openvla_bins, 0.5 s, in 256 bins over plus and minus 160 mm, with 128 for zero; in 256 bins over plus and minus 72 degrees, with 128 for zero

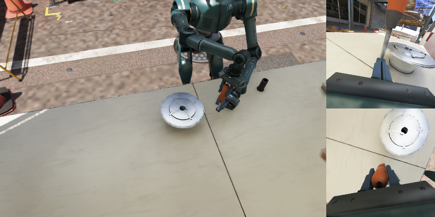R 312 -84 1135, -19 69 69, -68 -60 41, 32. L 323 4 1281, -73 62 -29, -68 -61 41, 2. Base. Camera 1914, 0 -56 -83

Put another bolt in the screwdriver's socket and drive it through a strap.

128 128 128 128 128 128 1 129 126 126 128 128 128 9 128 128 128
